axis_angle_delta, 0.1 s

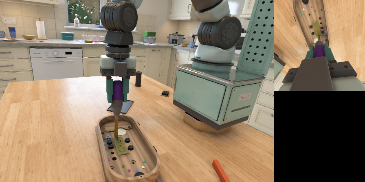R 422 -16 174, 0 0 -100, 98 -21 0, 34. Camera 606 414 370, -47 -81 -35, -87 48 7

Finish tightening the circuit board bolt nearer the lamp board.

position: 0.0 0.0 -0.3; gripper: 0.0
